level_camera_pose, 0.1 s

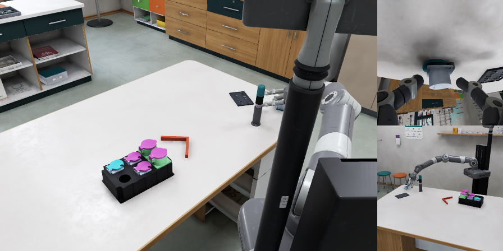R 518 868 1468, -13 73 67, -99 -14 -3, 61, tips 0 -43 176, 30 125 157, 0 41 178, -30 125 157. Base. Camera 915, 1 57 82, 100 -1 0
R629717617487573567401486497061t500500500i500500500m500500500r500500500 B500500500

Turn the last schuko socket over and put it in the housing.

R629718618488573567401486497060m500501500
